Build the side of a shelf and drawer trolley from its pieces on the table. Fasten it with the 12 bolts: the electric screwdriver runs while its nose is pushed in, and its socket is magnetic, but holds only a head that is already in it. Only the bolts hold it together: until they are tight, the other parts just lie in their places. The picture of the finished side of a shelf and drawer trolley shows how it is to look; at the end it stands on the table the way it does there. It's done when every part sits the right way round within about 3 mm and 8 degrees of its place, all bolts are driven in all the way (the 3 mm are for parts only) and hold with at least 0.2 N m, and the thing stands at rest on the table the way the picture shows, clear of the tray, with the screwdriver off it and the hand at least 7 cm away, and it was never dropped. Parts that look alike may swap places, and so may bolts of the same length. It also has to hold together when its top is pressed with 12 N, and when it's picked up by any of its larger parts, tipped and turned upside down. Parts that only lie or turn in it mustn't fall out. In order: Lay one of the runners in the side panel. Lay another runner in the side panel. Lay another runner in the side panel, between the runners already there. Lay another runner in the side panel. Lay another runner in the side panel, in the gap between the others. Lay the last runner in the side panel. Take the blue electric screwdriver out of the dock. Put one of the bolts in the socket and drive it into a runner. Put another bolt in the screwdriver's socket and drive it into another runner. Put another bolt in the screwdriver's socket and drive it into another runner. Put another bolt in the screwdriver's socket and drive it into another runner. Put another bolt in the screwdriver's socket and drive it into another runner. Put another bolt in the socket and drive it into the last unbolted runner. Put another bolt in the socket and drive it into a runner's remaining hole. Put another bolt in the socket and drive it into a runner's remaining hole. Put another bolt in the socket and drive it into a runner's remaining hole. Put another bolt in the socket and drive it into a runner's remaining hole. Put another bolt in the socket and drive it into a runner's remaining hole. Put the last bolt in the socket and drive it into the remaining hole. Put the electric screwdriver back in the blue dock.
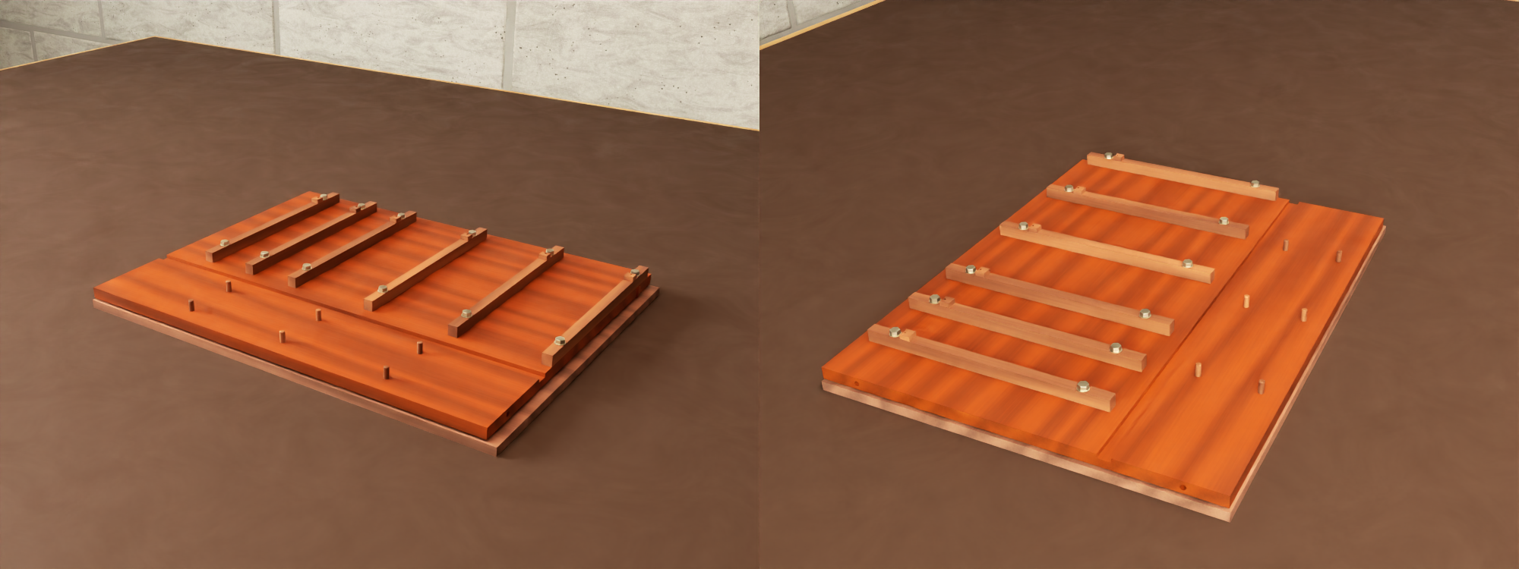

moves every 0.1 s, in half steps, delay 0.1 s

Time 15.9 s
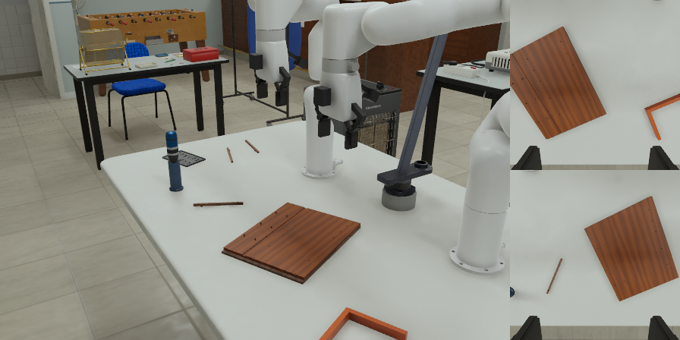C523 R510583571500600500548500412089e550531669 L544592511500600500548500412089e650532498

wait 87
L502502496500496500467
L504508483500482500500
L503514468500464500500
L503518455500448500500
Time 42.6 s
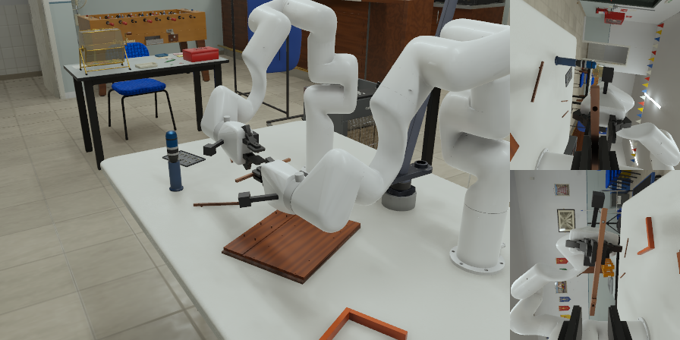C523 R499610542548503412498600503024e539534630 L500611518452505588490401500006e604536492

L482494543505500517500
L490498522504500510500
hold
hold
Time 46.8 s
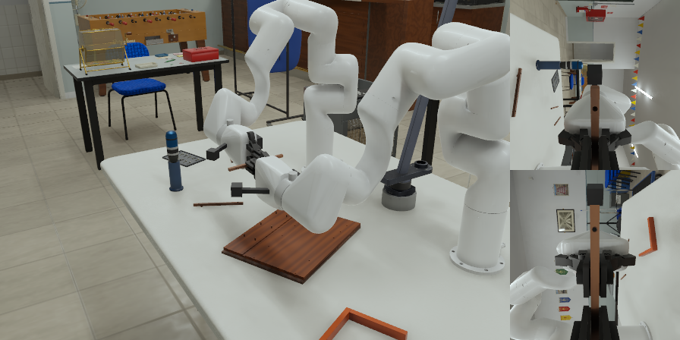C523 R502610535548503412499600503006e540535628 L496610526452496588501400497006e600538492

hold
hold
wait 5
L500498500500500500516
hold
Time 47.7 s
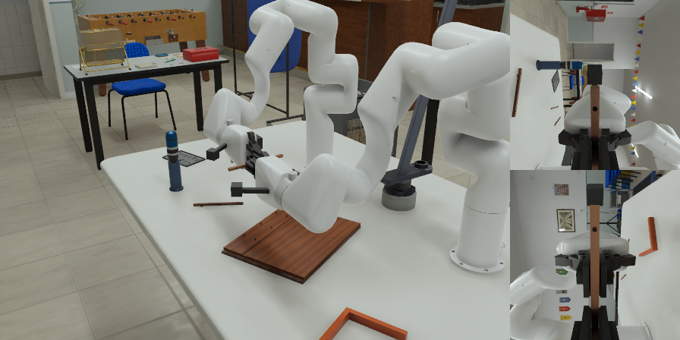C523 R502610535548503412499600503006e539535628 L496610526452497588501400497006e600538492

hold
hold
hold
hold
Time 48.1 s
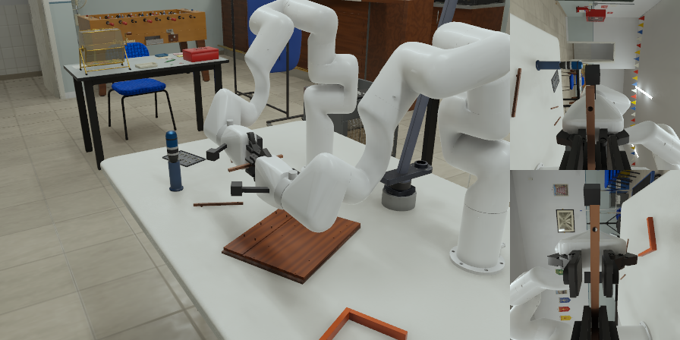C523 R502611535548504412499600503006e539535627 L496610526452497588501400497022e600538492

R500498500
hold
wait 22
L506502489
L519502470
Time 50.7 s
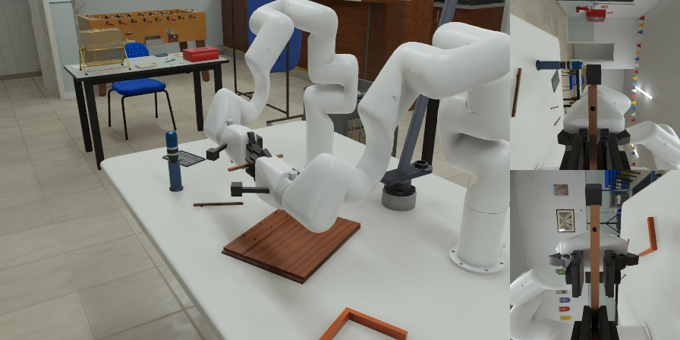C523 R502610535548503412499600503006e540535628 L496610526452497588501400497022e600538492

L532502445499498496534
L541502432499500487500
R504506499508500501500 L547508426500500473500
R512516495521502497500 L551514428500500460500
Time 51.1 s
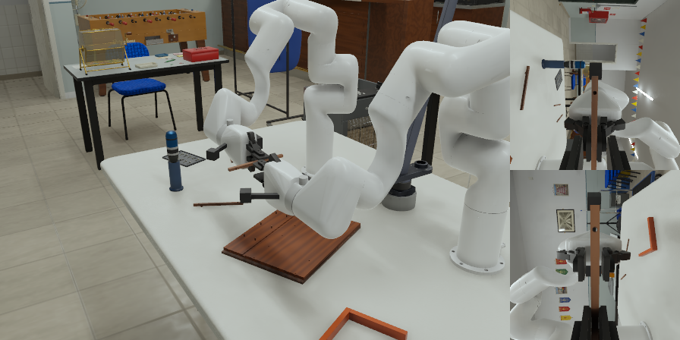C523 R502610535548503412499600503006e540535628 L502610516452499588497400497024e603537491

R519526491537504497500 L551514439500500455500
R529538490551506495500 L551516437499496450500
R533546489561510494500 L552518435498494449500
R538552488565514496500 L554518437497492452500
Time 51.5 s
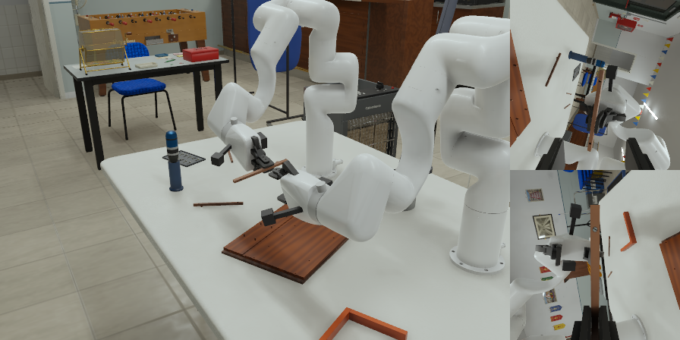C523 R505616534547523415503596527006e543532634 L513614502452515587466406497056e610534492

R536550487564516497500 L555520433497490452500
R535546488562520498500 L551520434497490452500
R530544489559524501500 L548518434496488453500
R532544488559526504500 L548516431497486454500
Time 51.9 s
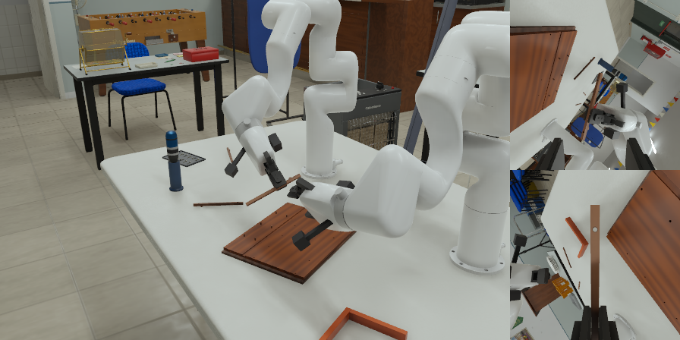C523 R514628531538561431514570570006e547531639 L526618486455535582432427494056e616532493

R533544489559528504500 L551516431497482454500
R536544490556530506500 L555518435496482456500
R536546492555532511500 L555516435494480457500
R536546492553534512500 L557518431496478456500
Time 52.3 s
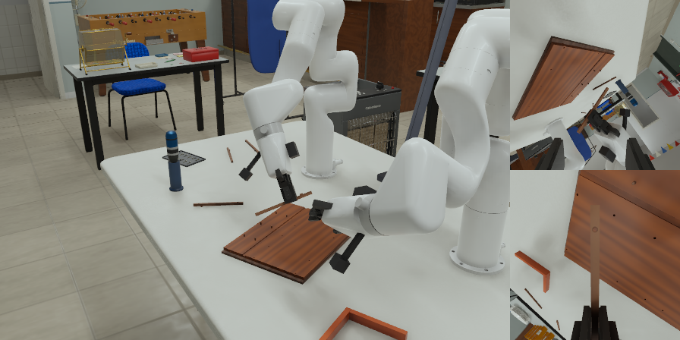C523 R521637529524586456529537588006e551532633 L537622472459551575414452485056e620531494

R533544492552536513500e539520442 L555518433494476457500
R533544492551538516500 L554516434494474457500
R526542493544534517500 L551514434493474458500
R517546495533526513500 L549516435491472460500
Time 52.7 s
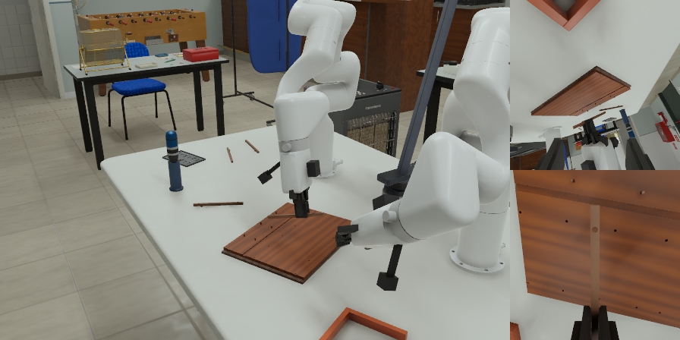C523 R527645528509598483547511587006e557535624 L547625459463564567407476471056e622531494

R510550499519516510500 L548518436491472463500
R509552498 L550518432491468463500
R506548498503502500500 L550520432492468464500
R499540498500502500500 L551520434489468467500
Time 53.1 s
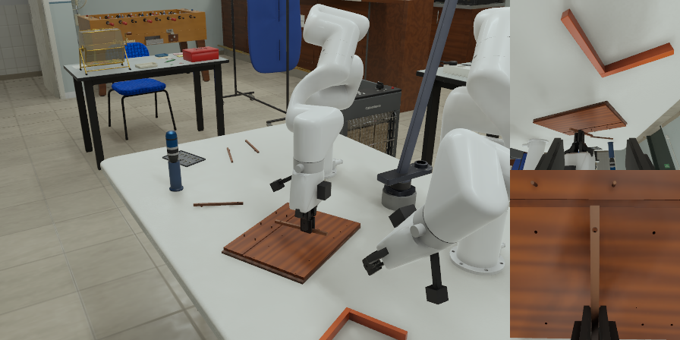C523 R530657527500600499558501582006e564543611 L559629443471579554414503449056e623531493

R500528500 L554520437489466467500
L552516438488464468500
L551514439488464471500
L551512439486462472500
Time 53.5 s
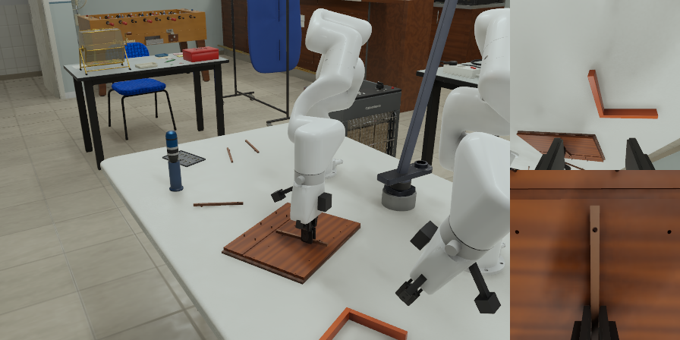C523 R530661527500600499559501581006e564544609 L569633431477588543430515431056e623531492

L551512437485462474500
L548514434483460475500
L548516431484460476500
L548518431483460478500
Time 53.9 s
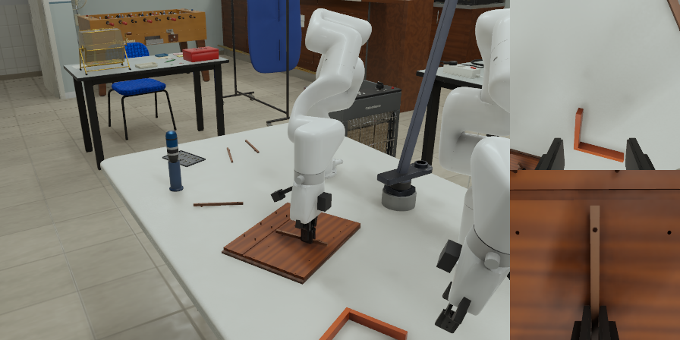C523 R530661527500600499559501581006e564544610 L580636417485595527456518412056e623532491

L550518432481460479500
L551516437481460482500
L551524437480460483500
L547538435480464486500
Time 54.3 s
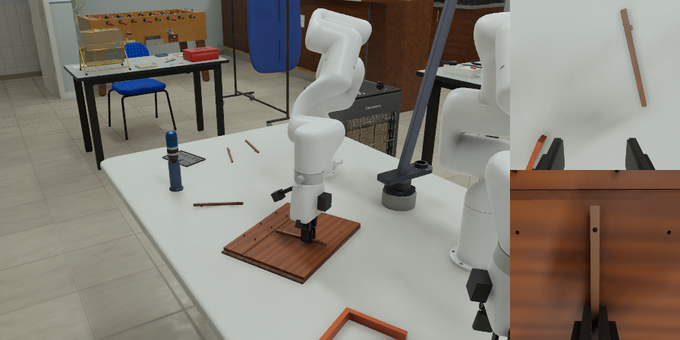C523 R530661527500600499559501581006e564544610 L590639403494599512487512402056e621533488

L537562448486472491500
L528576465490486495500
L518576481
L509562492499500498500
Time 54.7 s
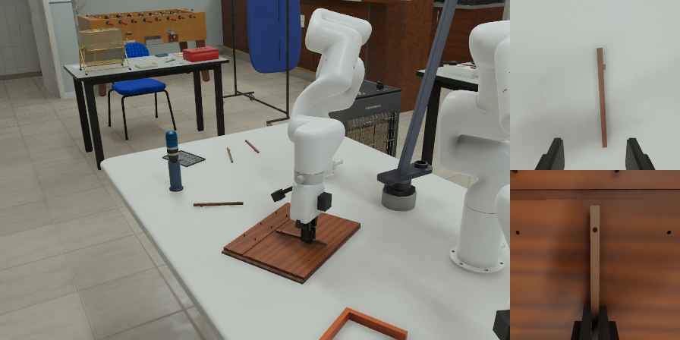C523 R530661527500600499559501581006e564544610 L598650391500600502507502400056e617536480

L505534496
L504514499498500501500
L501504502
L498502501
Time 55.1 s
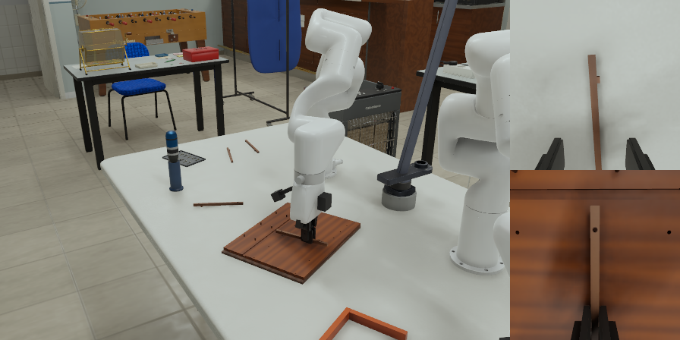C523 R530661527500600499559501581006e564544610 L600659390500600501508501400056e614539476

hold
hold
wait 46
R502504496
R503508495500500503500
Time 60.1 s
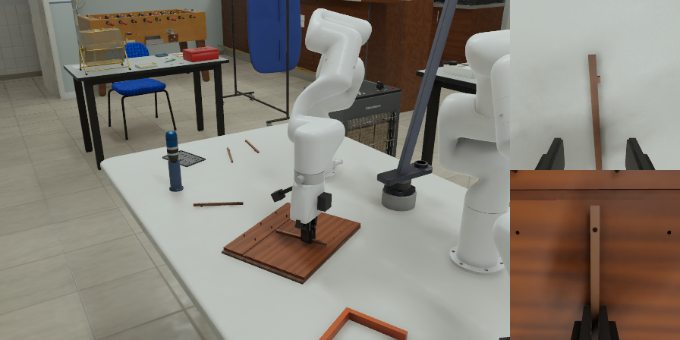C523 R530661527500600499559501581006e564544609 L600659390500600501508501400056e614539476

R502510496
R502508499
R500500500
hold
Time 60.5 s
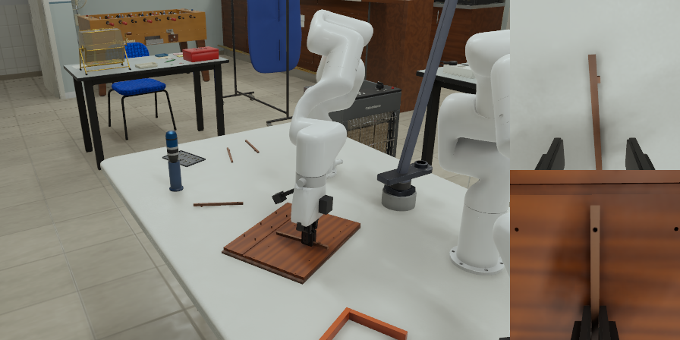C523 R531663526498600499559502581006e565545608 L600659390500600501508501400056e614539476

hold
hold
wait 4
R500504500
R500508500
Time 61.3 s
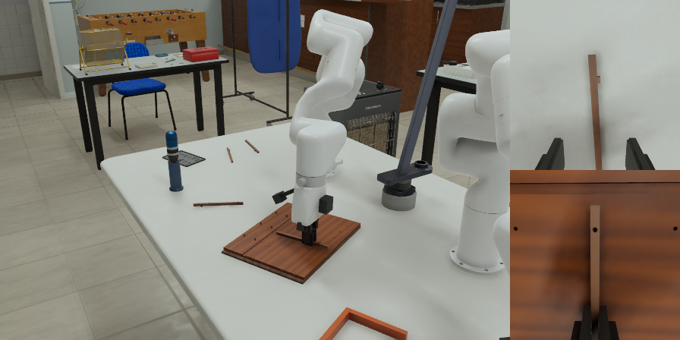C523 R531663526499600499559502581006e565545609 L600659390500600501508501400056e614539476

R500500500
hold
hold
hold
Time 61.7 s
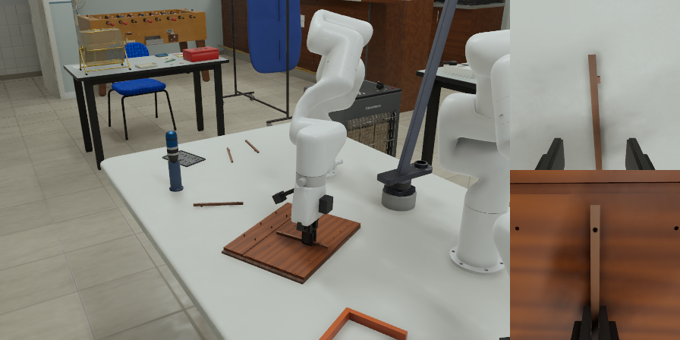C523 R531663526499600499559502581006e565545609 L600659390500600501508501400056e614539476

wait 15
R500500500500500500514
hold
hold
hold
hold
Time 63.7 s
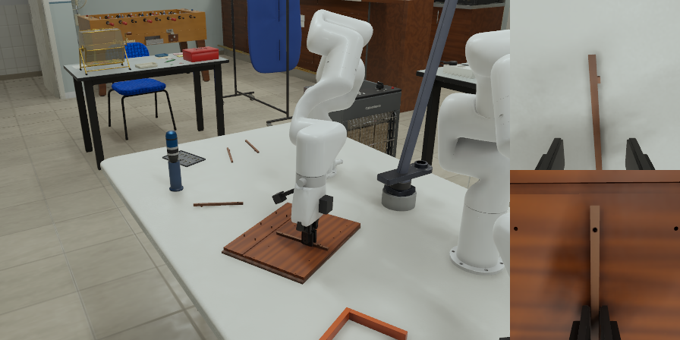C523 R531663526499600499559502581012e565545609 L600659390500600501508501400056e614539476

hold
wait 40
L503502500500500500470
L506504500500498500500
L511506501
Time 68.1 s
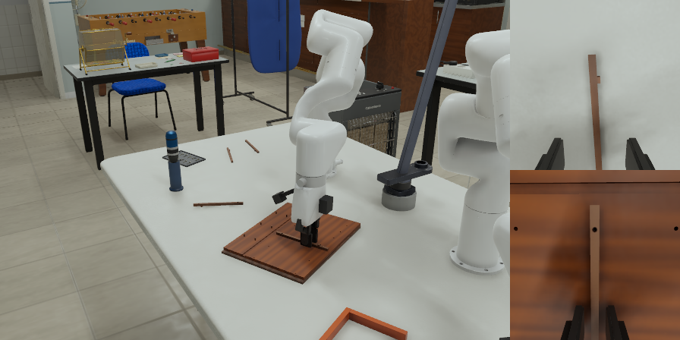C523 R531663526499600499559502581020e565545609 L600659390500600501508501400056e614539476

L513506502500498500500
L513508502500498500500
L510508502500498500500
L510506502500498500500
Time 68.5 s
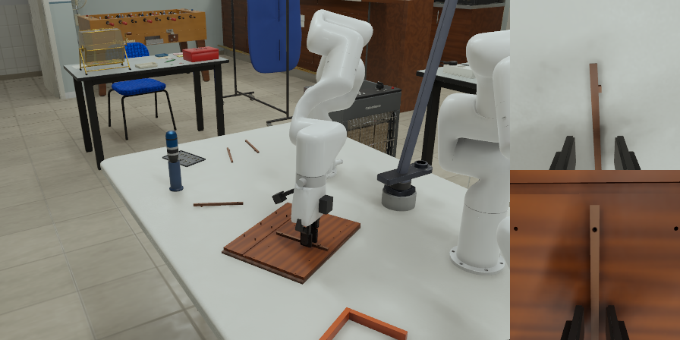C523 R531663526499600499559502581020e565545609 L602661390500600501509501400027e614539475

L510506502500498500500
L510506502500498500500
L510508502500498500500
L510506499500498500500
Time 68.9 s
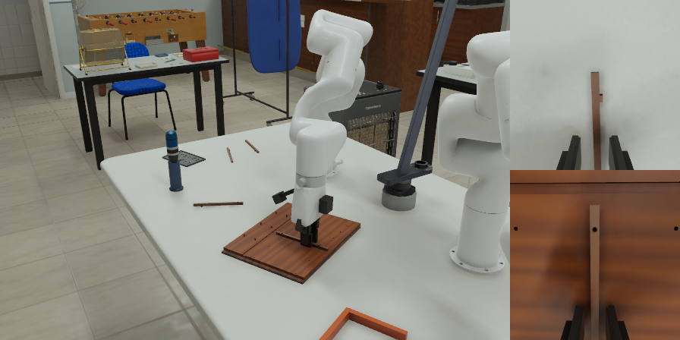C523 R531663526499600499559502581020e565545609 L604662391500600501511501401026e614539475

L510506499500498500500
L508506501500498500500
L508508501500498500500
L506508498500498500500
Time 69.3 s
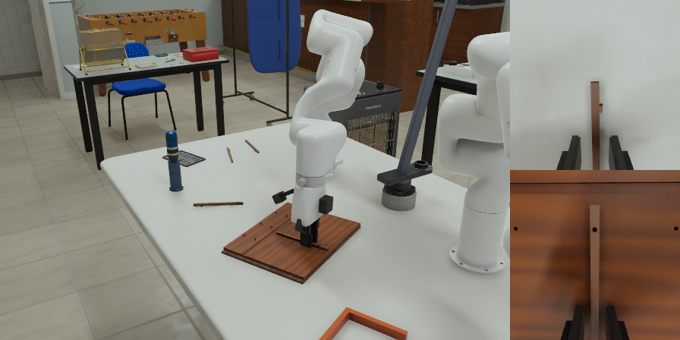C523 R531663526499600499559502581020e565545609 L606663391500600501512501401026e614540474

L502508499
L497508500
L500510500
L500510500
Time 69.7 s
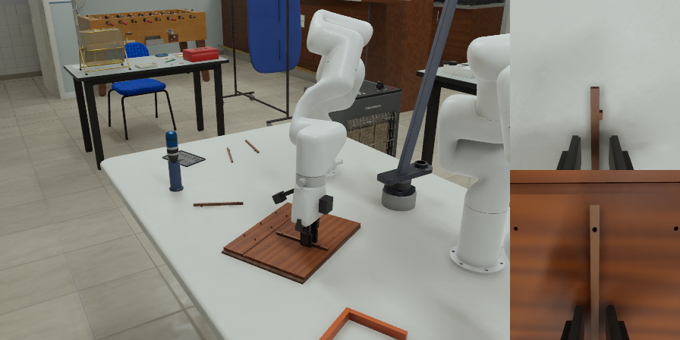C523 R531663526499600499559502581020e565545609 L607665391500600501513501401026e614541473

L500508500
L500506500
hold
hold
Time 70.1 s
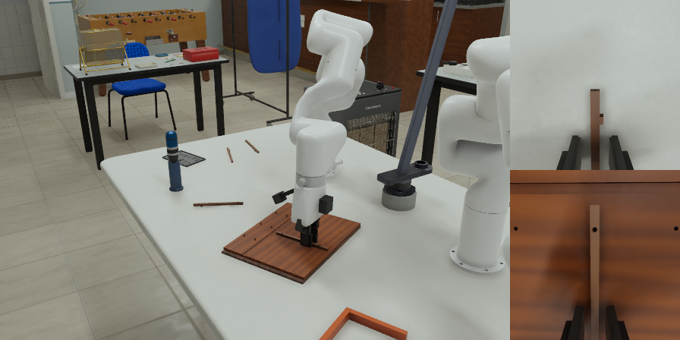C523 R531663526499600499559502581020e565545609 L607667390500600501513501401026e613541472

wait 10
L500500500500500500474
hold
hold
hold
hold
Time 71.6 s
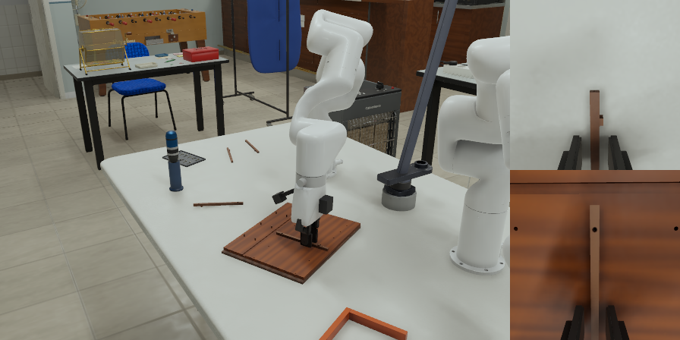C523 R531663526499600499559502581020e565545609 L607667390500600501513501401021e613541472

hold
hold
hold
hold
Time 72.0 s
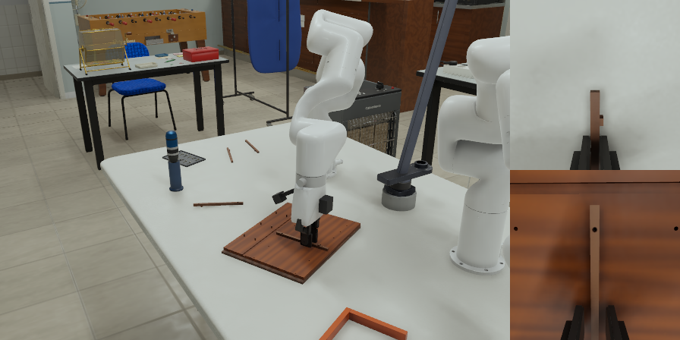C523 R531663526499600499559502581020e565545609 L607667390500600501513501401007e613541472

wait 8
R500498500500500500504 L500498500
R500486500 L500478500
R500468497 L499454498
R500446500499498498500 L496434498500504500500
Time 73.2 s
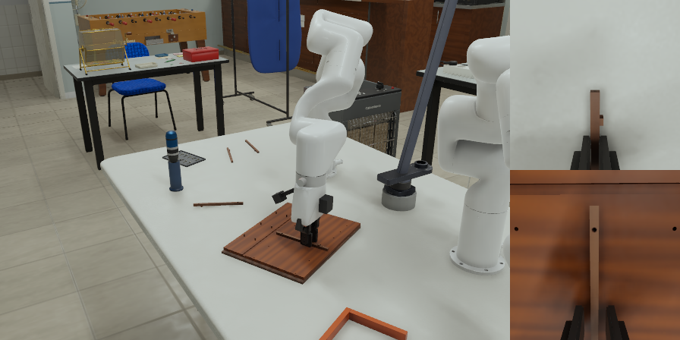C523 R531661526499600499558502581024e564544610 L607664390500600500513501401007e615539475

R500430506496494498500 L493428504503510500500
R488424511488482495500 L488418511505522503500
R479430513481466490500 L487416522510532505500
R466432516475458490500 L475420535511540506500
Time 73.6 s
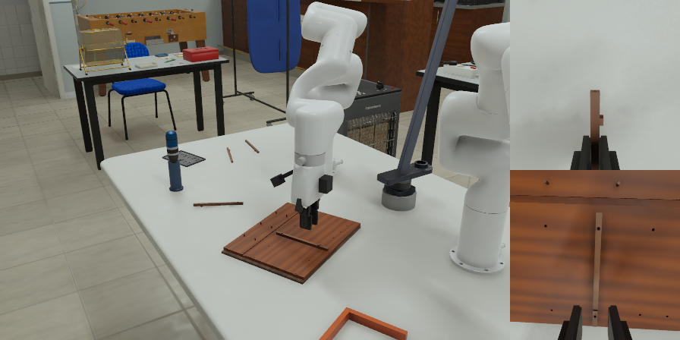C523 R530648527501600494553504585024e561538618 L606651391499600502505502400007e619536481

R465432515471456491500 L462430544511544509500
R463446522469456492500 L451458556511544509500
R456450526466456495500 L445476565509542511500
R449450529466458498500 L439488573509542511500
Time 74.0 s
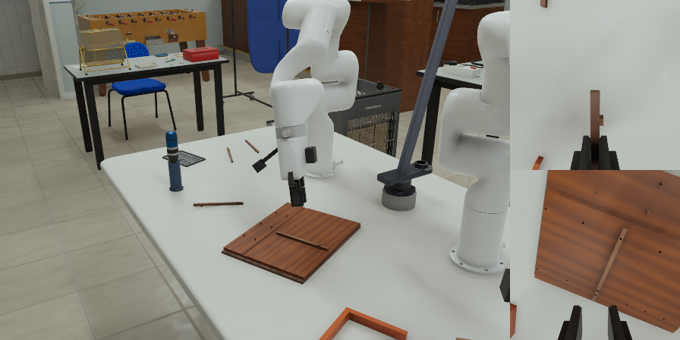C523 R523635530512596476525521595024e552532634 L599636400495599509475508404007e625532490

R453448531465458499500 L437490571508540512500
R450450531463458501500 L437492574508540512500
R448452532463460503500 L440496574508540512500
R451452530463462506500e474502555 L442496573506538513500
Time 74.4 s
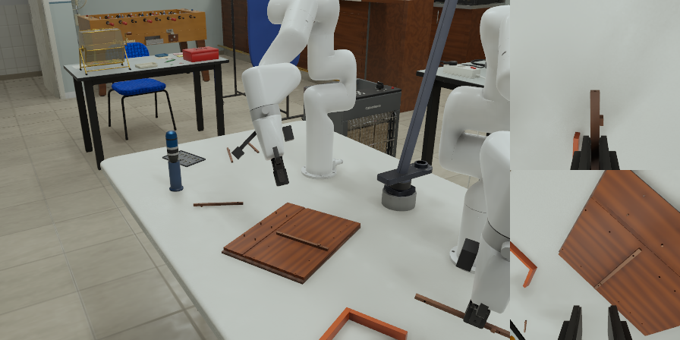C523 R512624537523587457496545589024e546530648 L586634416491598518446510416007e628530496

R450456525461464507500 L440498574506538513500
R460480512466468506500 L437496571505538514500
R468504497471474507500 L435494571506538516500
R487520485483486505500 L439492570505536517500
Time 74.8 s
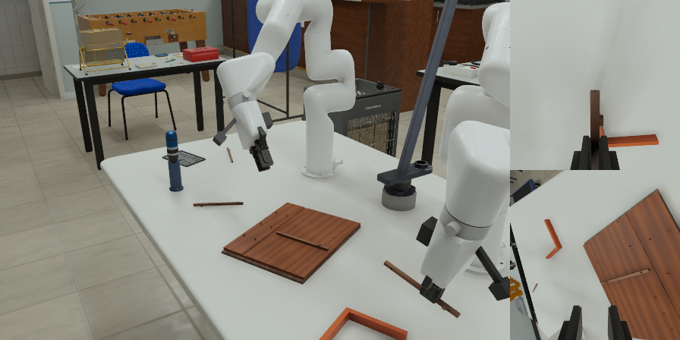C523 R502616542532574441472566569024e541530656 L573633432488596525423507436007e630529501

R495526483491496502500 L439492575505538517500
R502518487 L443494574505538517500
L443496574503538519500
L441496576504538520500
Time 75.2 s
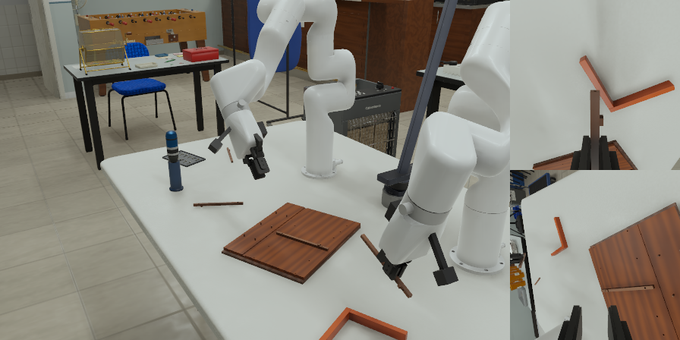C523 R501620539535570438466571562024e543530647 L560632447484593532409498459007e631529504

L441496576504536520500
L440496574503536521500
L440496574501536523500
L440494571501534523500
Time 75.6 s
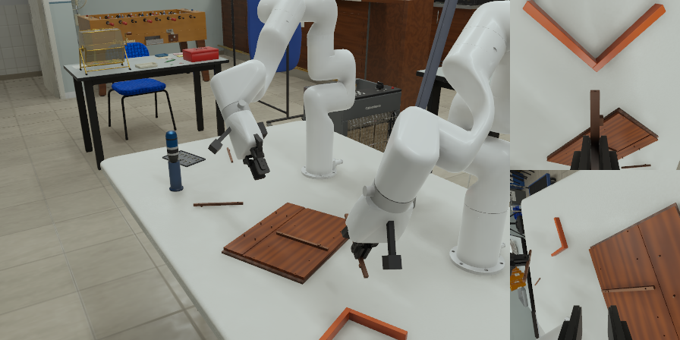C523 R501620539534570438466571562024e543530647 L546631466480590540402483489007e631529505

L441494576501534523500
L440492571501534523500
L439494573500534524500
L439494570500532524500
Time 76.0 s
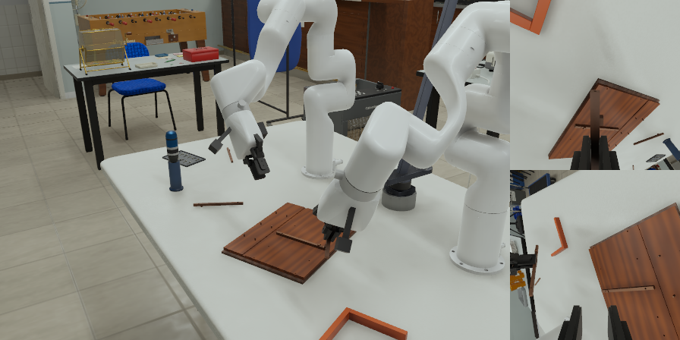C523 R501620539534570438466571562024e543530647 L535630480477586545406469511007e629529505

L440492571500532524500
L440490571500532527500
L442494573500532527500
L439496573498532528500
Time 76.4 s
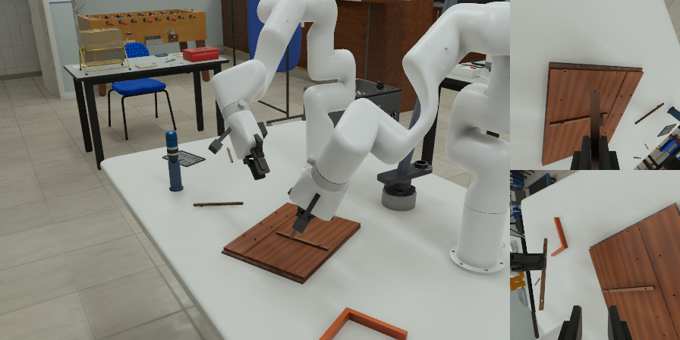C523 R501620539534570438466571562024e543530647 L522628495474582551418453533007e624530504

L439496575498532528500
L442494573498528528500
L443494569498528528500
L445494567498528528500
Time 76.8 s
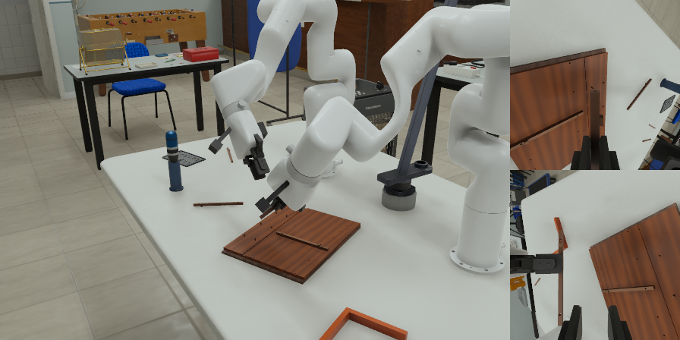C523 R501620539534570438466571562024e543530647 L510627511471577557439439550007e617531504

L448492565497526527500
L459496550497520521500
L470498532498514515500
L484502512499506508500
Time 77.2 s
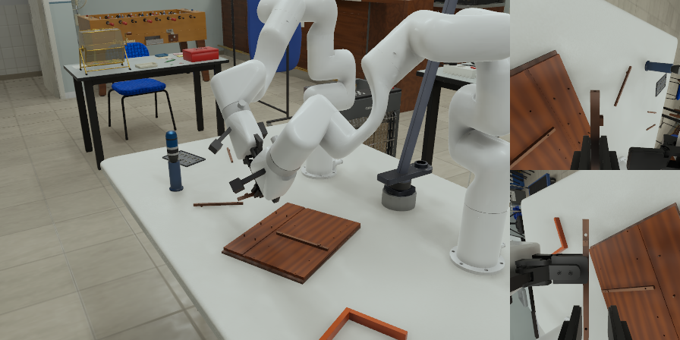C523 R501620539534570438466571562024e543530647 L499626524468572562462431561007e610533504

hold
hold
hold
hold
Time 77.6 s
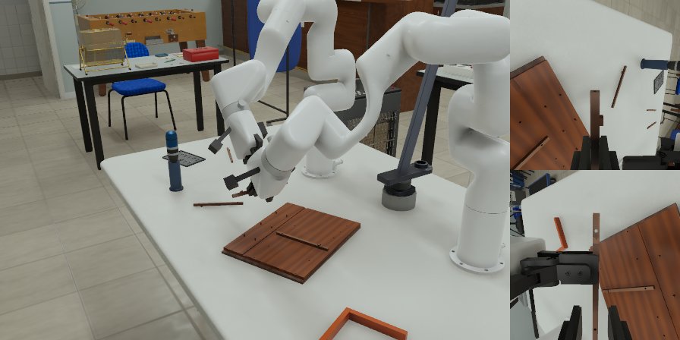C523 R501620539534570438466571562024e543530647 L497626526467571562466430563007e608533504

hold
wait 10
R502504496
R504512489
R510518484500502500500
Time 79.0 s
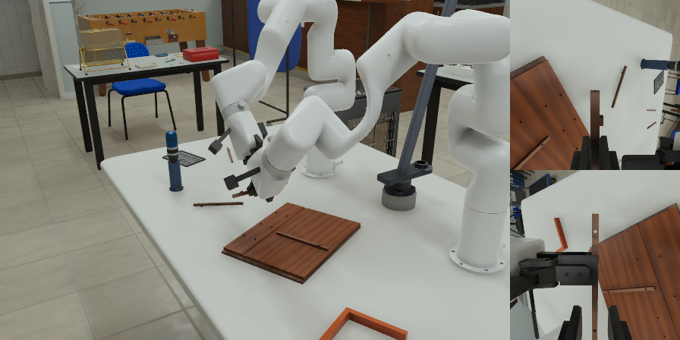C523 R501621538534570438466571562024e544530646 L497626526467571562466430562007e608533504

R510520484
R508518485
R507514486500500500500
R504512489
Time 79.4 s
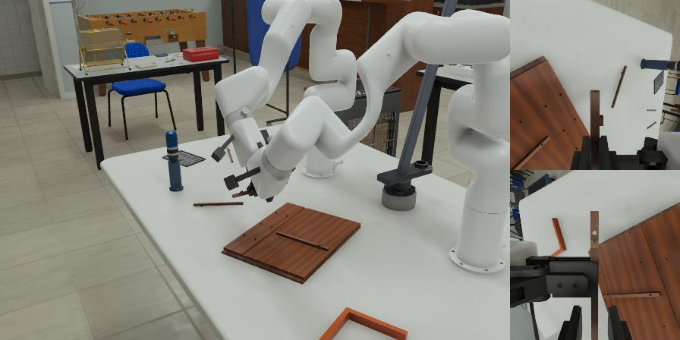C523 R503625535534570437467571562024e546531640 L497626526467571562466430563007e608533504

R502508493
hold
hold
R500502500
hold
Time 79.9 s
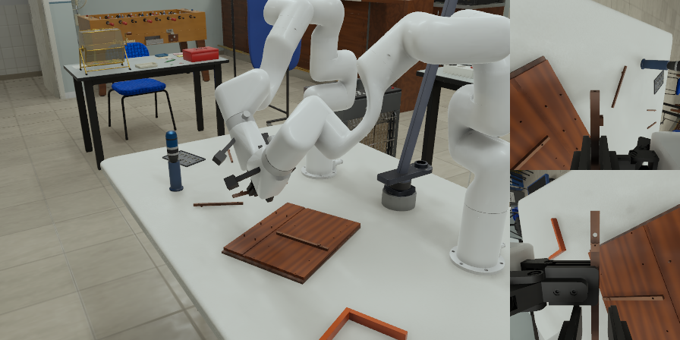C523 R503626534534570437467571562024e547531637 L497626526467571562466430562007e608533504

hold
Re491500508
R500498500500500500476
R500498500
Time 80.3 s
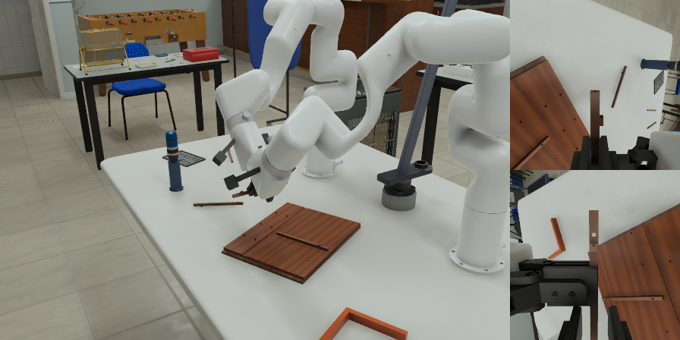C523 R503626534534570438467571562024e547531637 L497626526467571562466430562007e608533504

hold
hold
hold
hold
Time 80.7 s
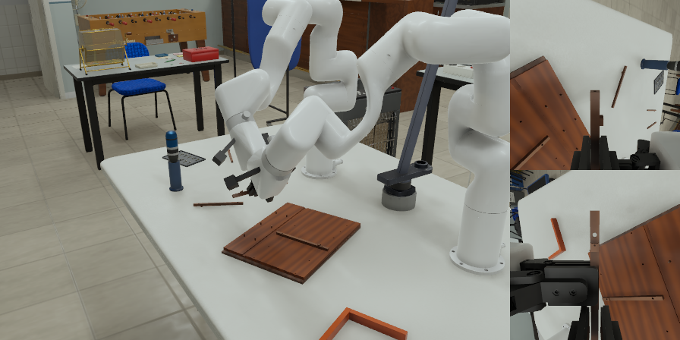C523 R503626534534570437467571562006e546531638 L497626526467571562466430562007e608533504

hold
hold
hold
hold
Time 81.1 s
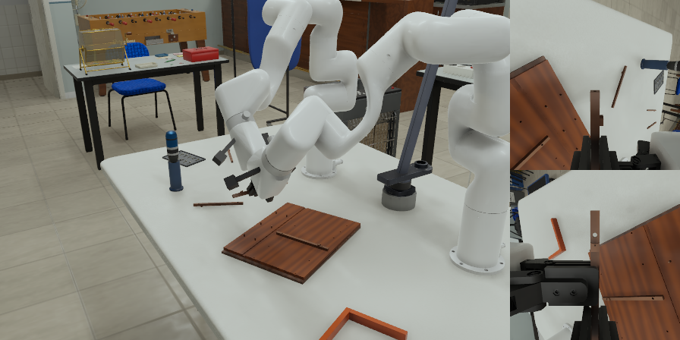C523 R503626534534570437467571562006e546531638 L497626526467571562466430562007e608533504

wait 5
L500500500500500500515
hold
hold
hold
hold
